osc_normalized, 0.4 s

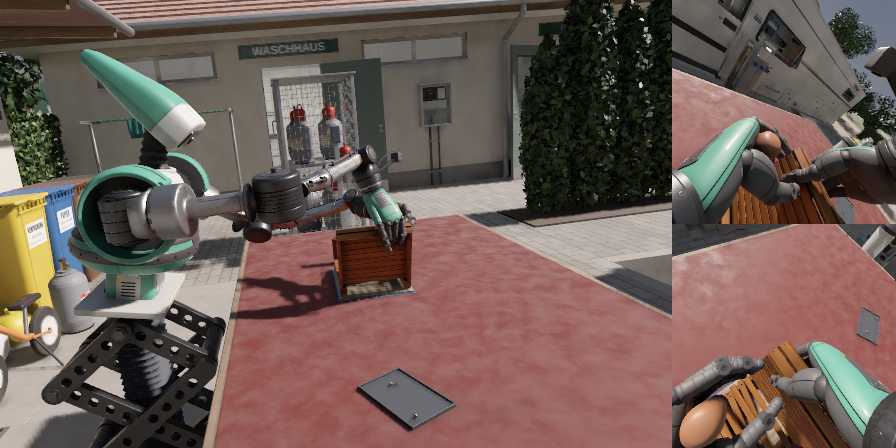R 634 -3 164, 5 44 -89, 38 -84 -39, 0, tips 28 50 123, 18 75 123, 2 53 127, -12 54 120, -28 103 103. L 665 19 192, -12 -96 -25, -99 12 0, 40, tips 11 -7 124, 21 -62 126, 4 -63 125, -13 -63 121, -28 -65 109. Base. Camera 359 -1144 481, 12 97 -22, 99 -14 -9

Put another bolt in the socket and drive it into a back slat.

[0.000, 0.000, 0.000, 0.000, 0.000, 0.000, 1.00, 0.000, 0.000, 0.000, 0.000, 0.000, 0.000, 0.000, 0.000, 0.000, -0.007, 0.013, 0.002, 0.000, 0.000, 0.000, 0.000, 0.000, 0.000, 0.000, 0.000, 0.000, 0.47, 0.000, 0.000, 0.000, 0.000, 0.000, 0.000, 0.000, 0.000, 0.000, 0.000, 0.000, 0.000, 0.000, 0.000, 0.000, 0.000, 0.000, 0.000]
